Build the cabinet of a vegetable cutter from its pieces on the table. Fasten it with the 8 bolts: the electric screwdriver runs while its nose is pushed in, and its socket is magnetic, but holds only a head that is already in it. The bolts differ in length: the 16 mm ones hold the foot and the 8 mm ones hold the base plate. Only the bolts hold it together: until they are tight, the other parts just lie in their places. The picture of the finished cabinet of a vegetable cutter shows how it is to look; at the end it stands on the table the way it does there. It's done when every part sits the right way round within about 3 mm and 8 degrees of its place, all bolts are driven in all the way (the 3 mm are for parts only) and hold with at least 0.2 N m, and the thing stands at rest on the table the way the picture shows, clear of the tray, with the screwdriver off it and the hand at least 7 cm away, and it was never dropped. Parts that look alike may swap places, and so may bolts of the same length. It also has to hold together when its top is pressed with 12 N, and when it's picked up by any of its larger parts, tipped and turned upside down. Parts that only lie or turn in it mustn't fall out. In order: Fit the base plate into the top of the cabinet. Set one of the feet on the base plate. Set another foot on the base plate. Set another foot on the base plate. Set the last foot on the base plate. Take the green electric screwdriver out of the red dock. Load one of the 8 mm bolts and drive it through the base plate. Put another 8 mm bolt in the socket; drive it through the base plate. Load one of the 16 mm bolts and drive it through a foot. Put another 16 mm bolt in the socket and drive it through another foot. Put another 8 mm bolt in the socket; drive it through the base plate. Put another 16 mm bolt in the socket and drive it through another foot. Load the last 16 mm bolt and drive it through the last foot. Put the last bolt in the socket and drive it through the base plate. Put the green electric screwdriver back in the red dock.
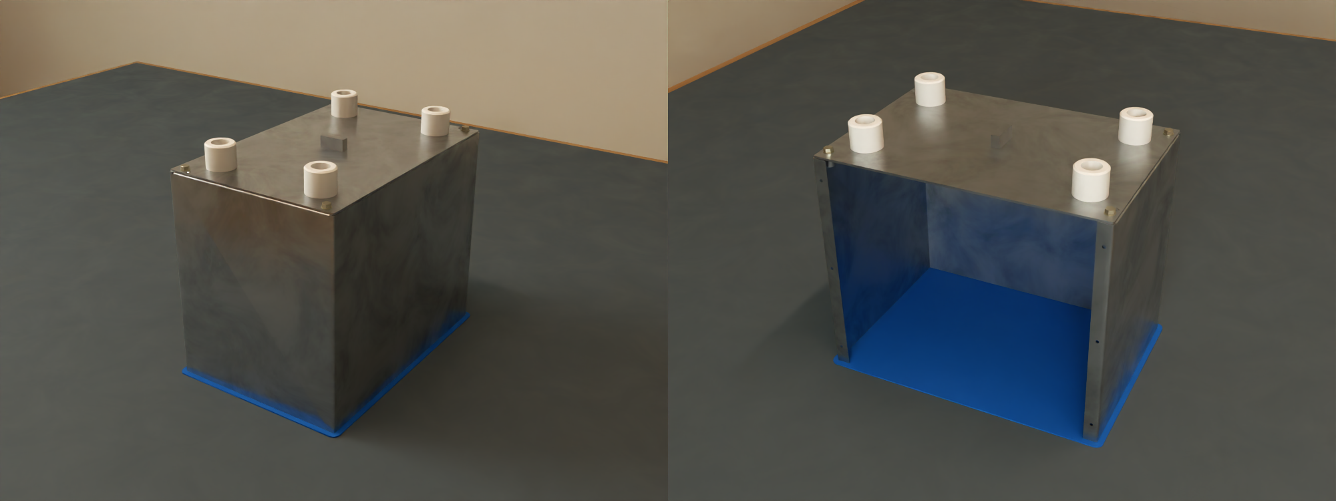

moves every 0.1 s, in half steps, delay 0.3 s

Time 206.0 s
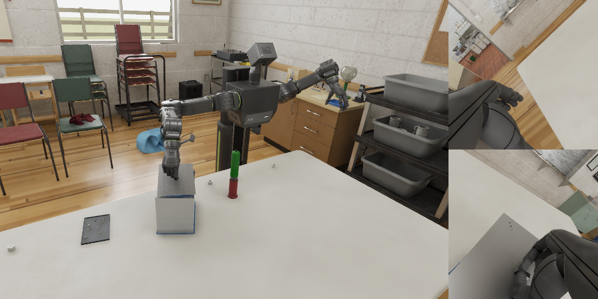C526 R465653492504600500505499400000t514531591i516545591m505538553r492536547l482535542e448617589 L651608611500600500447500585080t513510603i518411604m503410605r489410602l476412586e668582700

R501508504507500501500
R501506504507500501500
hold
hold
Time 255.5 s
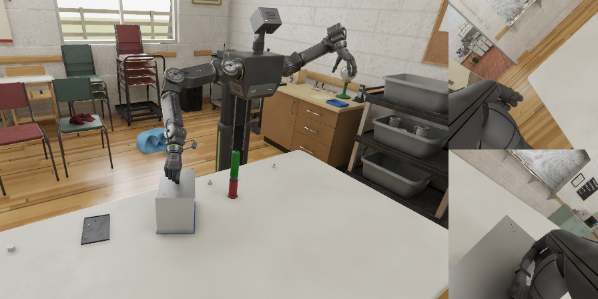C526 R466658491502599484506484402000t515531590i516545592m505538553r492536547l482535543e450581585 L651566611500600500447500585080t513510603i518411604m503410605r489410602l476412586e668540700

R501494504490500499500
hold
Rt501514493
R500494503497500500500
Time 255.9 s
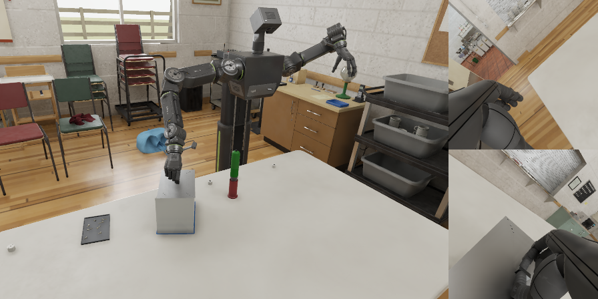C526 R467658491502598480506480402000t515531590i516545592m505538553r492536547l482535543e450581586 L651566611500600500447500585080t513510603i518411604m503410605r489410602l476412586e668540700

hold
hold
hold
hold
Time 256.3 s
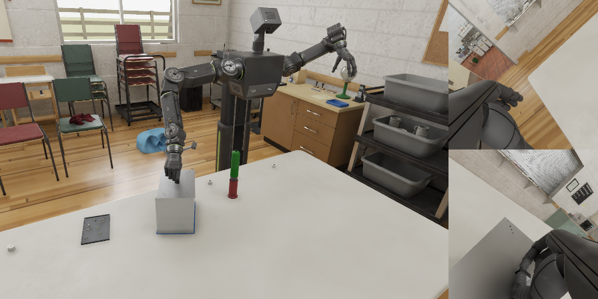C526 R467658491502598478506478403000t515530590i516545592m505538553r492536547l482535543e450580586 L651566611500600500447500585080t513510603i518411604m503410605r489410602l476412586e668540700

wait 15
Ri504484486
hold
hold
hold
hold
hold
hold
R500496503500498500500
R500496503503498500500
R499498501506498500500t502514493
R499498501507500501500
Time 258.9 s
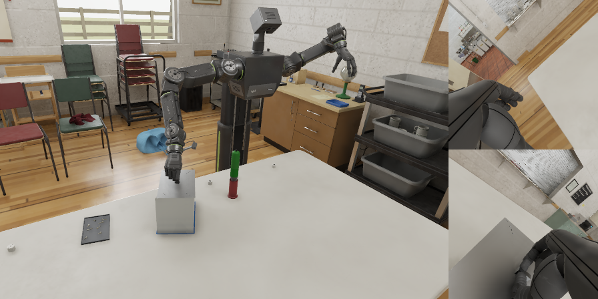C526 R467657491502598478506478403000t514530591i516545592m505538553r492536547l482535543e450580586 L651566611500600500447500585080t513510603i518411604m503410605r489410602l476412586e668540700

hold
R500498503500500500500
R499498501493500499500
R500496503487498499500
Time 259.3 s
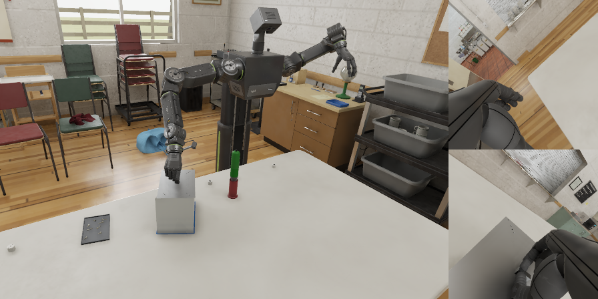C526 R467658491502598481507481402000t514530591i516545592m505538553r492536547l482535543e450581586 L651566611500600500447500585080t513510603i518411604m503410605r489410602l476412586e668540700

R500496503500500500500
hold
hold
Rt502514492
